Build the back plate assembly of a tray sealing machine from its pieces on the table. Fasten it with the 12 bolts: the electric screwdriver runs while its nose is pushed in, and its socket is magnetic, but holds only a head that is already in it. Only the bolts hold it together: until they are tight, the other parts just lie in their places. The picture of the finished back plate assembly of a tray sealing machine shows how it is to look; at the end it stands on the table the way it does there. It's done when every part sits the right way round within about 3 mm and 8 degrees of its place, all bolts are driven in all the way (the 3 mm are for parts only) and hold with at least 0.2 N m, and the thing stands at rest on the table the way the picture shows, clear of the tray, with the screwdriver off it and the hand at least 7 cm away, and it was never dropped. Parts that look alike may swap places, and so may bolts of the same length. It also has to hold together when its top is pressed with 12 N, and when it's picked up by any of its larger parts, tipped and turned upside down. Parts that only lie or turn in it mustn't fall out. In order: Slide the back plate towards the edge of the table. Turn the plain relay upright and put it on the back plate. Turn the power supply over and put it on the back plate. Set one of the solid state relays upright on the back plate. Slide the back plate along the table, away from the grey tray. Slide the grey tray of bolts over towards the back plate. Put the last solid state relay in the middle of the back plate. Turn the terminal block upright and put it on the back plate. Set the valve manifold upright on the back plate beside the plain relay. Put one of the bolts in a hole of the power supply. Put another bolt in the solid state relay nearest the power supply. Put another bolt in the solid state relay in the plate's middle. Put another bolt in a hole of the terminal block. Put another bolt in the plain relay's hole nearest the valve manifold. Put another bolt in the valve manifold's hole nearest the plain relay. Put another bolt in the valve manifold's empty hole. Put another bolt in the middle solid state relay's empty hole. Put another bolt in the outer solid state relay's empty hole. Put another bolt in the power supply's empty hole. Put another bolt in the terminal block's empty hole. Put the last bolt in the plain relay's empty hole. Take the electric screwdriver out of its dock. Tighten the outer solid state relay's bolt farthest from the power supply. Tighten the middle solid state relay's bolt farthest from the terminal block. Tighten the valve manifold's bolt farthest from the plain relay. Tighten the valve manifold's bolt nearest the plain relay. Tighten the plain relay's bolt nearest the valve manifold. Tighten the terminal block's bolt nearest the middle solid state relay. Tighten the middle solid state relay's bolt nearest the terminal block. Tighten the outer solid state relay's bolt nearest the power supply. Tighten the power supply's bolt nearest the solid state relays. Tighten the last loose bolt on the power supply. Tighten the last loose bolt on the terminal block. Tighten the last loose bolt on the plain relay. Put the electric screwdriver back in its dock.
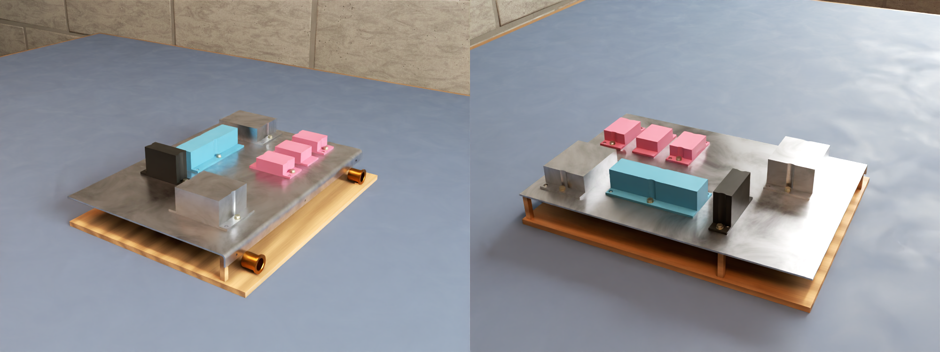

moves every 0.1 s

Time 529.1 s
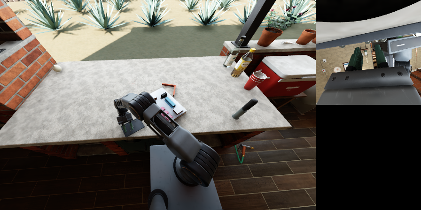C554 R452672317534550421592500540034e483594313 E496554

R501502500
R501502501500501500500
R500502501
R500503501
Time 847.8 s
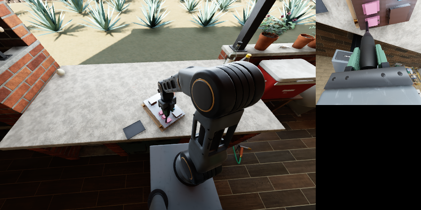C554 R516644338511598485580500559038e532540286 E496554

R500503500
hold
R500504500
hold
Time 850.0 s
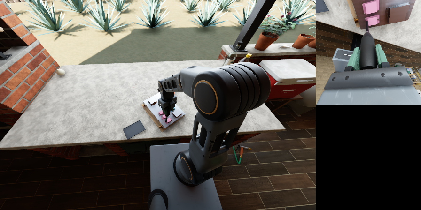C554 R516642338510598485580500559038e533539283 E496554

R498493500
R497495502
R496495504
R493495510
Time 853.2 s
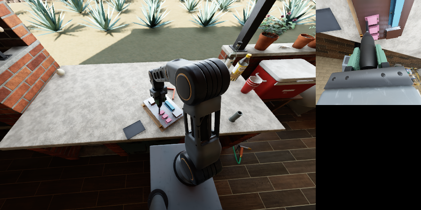C554 R503641356510598485580500559038e526546298 E496554

R500504500
R500504500
R500505500
R500503500
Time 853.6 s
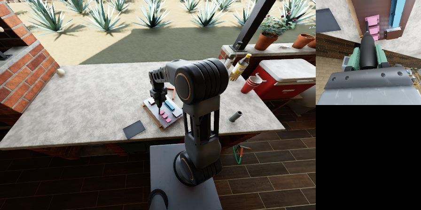C554 R503642356511598485580500559038e525546298 E496554

R500501500
R500502500
R500503500
R500503500
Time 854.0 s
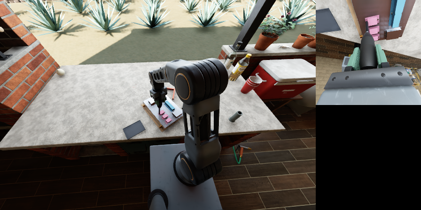C554 R503643356511598485580500559038e525546299 E496554

hold
R500503500
hold
R500503500
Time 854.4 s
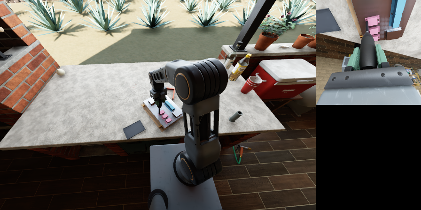C554 R503643356510598485580500559038e525546299 E496554

R500503500
hold
R500503500
hold
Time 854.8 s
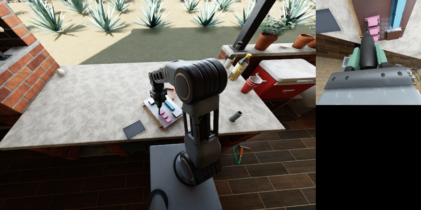C554 R503643356510598485580500559038e525546299 E496554

R501503500
hold
R500503500
R500504500
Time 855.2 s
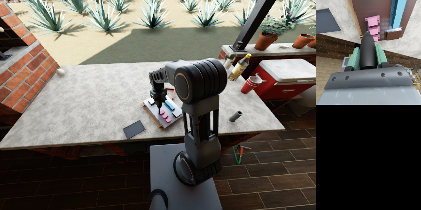C554 R503644356510598485580501559038e525546299 E496554

hold
hold
R500503500501500500500
hold
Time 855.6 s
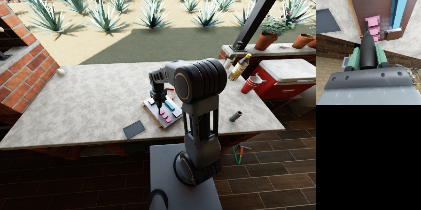C554 R503644356510598485580501559038e525547299 E496554

hold
hold
R500503500
R500504500
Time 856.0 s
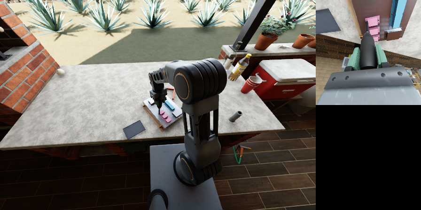C554 R503644356510598485580500559038e525547299 E496554

hold
hold
hold
hold
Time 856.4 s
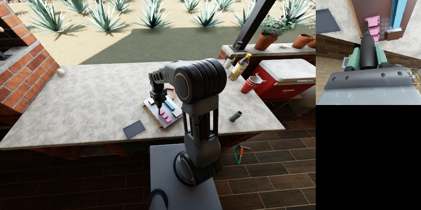C554 R503644356510598485580500559038e525547299 E496554

hold
hold
R500504500
hold
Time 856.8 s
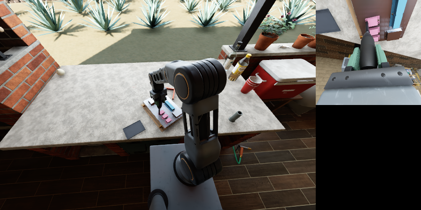C554 R503645356510598485580500559038e525547299 E496554

hold
hold
hold
hold
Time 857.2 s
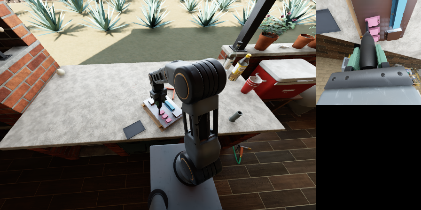C554 R503645356511598485580500559038e525547299 E496554

hold
hold
hold
hold
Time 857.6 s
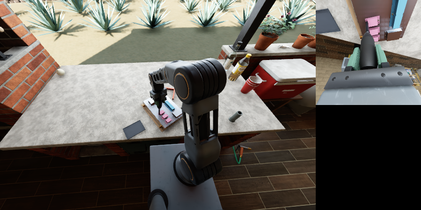C554 R503645356511598485580500560038e525547299 E496554

hold
hold
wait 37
R501501500
R500499500
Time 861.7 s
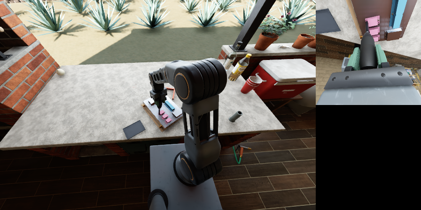C554 R503644356510598485580500559038e525547299 E496554

R500497500
R500495500
R500492500
R499489500
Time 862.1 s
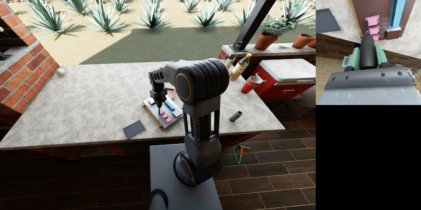C554 R503642355510598486580500559038e525546298 E496554

R498491499
R498492499
R500492499
R499490501
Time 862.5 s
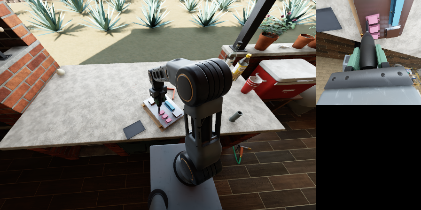C554 R503639355510598486580500559038e526545296 E496554

R496486506
R491483512
R485484519
R479488526
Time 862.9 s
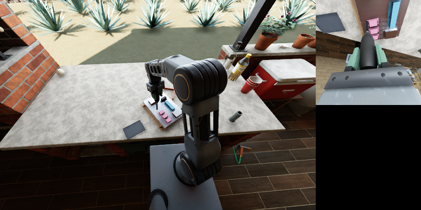C554 R498632362510598486580500559038e524546298 E496554

R473494532
R472499534
R474505532
R477509527
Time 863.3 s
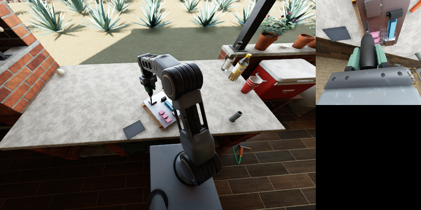C554 R486633375511598485580500559038e517555309 E496554

R484513519
R491514511
R496511505
R499506501
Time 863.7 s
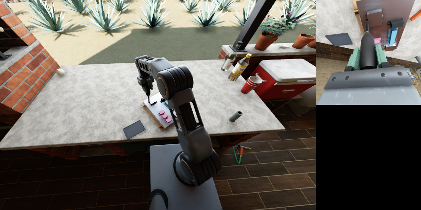C554 R482638380511598486580500559038e514562315 E496554

R500502500
hold
hold
hold
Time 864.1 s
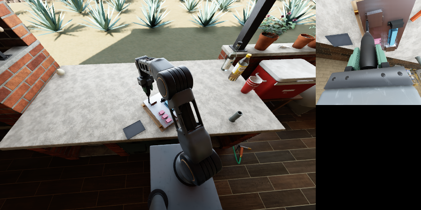C554 R482639380510598486580500559038e513562315 E496554

hold
hold
hold
hold
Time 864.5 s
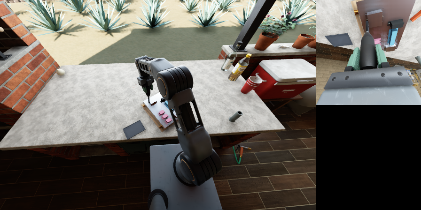C554 R482639380510598486580500559038e514562315 E496554

hold
hold
hold
hold
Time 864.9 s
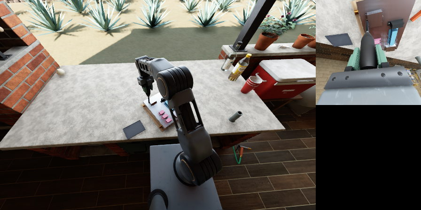C554 R482639380510598486580500559038e514562315 E496554

hold
hold
hold
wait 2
R500501500
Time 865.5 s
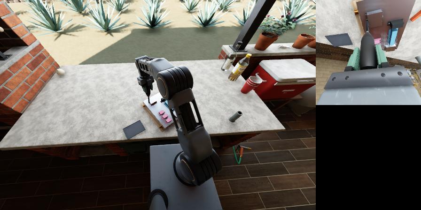C554 R482639380510598486580500559038e513562315 E496554

R500504501
R500505501
R500505501
R500505500
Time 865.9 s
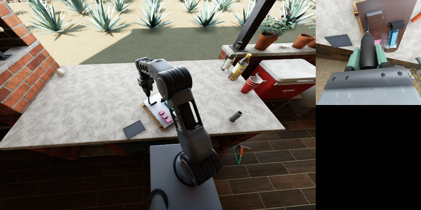C554 R482641380510598486580500559038e513563316 E496554

R500505500
R500504499
R500504499
R500505499
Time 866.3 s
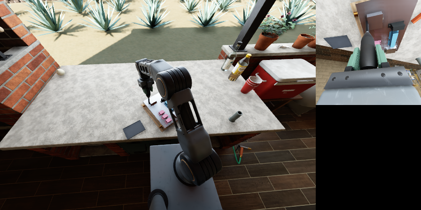C554 R482643380511599487580500559038e513564316 E496554

hold
hold
R500504500
hold
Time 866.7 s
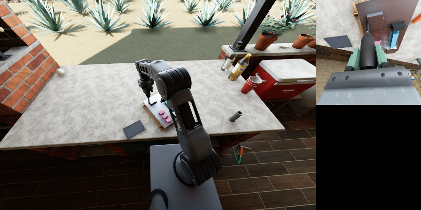C554 R482643380510598486580500559038e513564317 E496554

R500504500
hold
hold
R500504500
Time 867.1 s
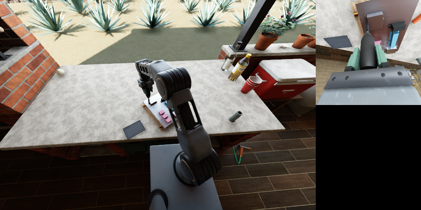C554 R482644380510598486580500559038e513564317 E496554

hold
R500504500
hold
R500504499
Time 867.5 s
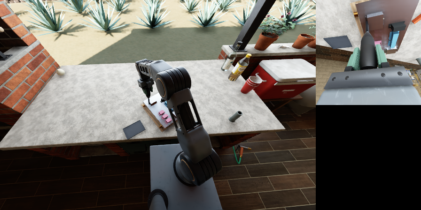C554 R482644380511598486580500559038e513564317 E496554

hold
R500504500
hold
R500505500
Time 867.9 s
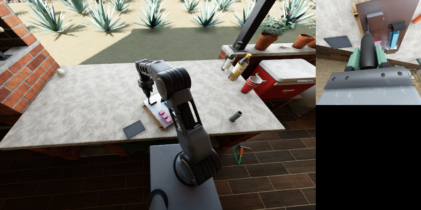C554 R482644380511598486580500559038e513564317 E496554

hold
hold
hold
hold
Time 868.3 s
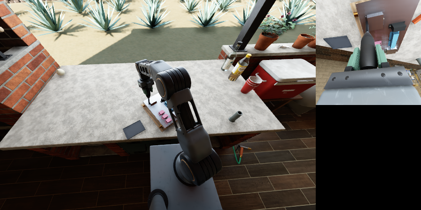C554 R482644380511598486580500559038e512564317 E496554

hold
hold
R500505500
hold
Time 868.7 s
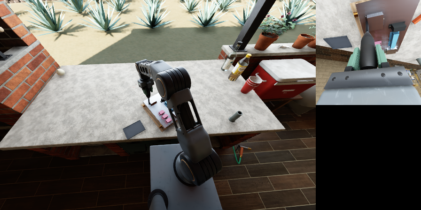C554 R482644380511598486580500559038e512565317 E496554

hold
hold
hold
hold
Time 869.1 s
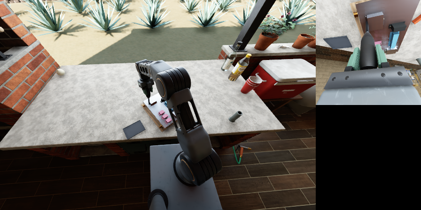C554 R482644380511598486580500559038e512565317 E496554

R500505499
hold
hold
R500504500
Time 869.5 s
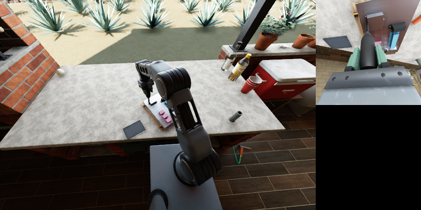C554 R482645380511598486580500560038e512564317 E496554

hold
hold
hold
R500505500
hold
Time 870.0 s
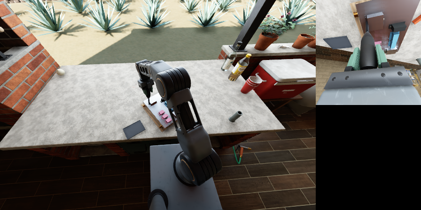C554 R482645380511598486580500559038e512565317 E496554

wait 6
R500504499
R500502499
R500500500
R500497500
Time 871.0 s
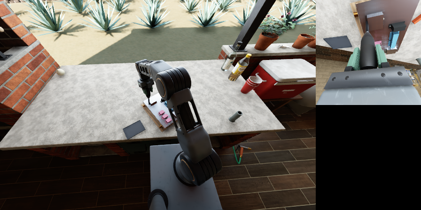C554 R482644380511598486580500559038e513564317 E496554

R500494500
R499492499
R499489498
R499491498
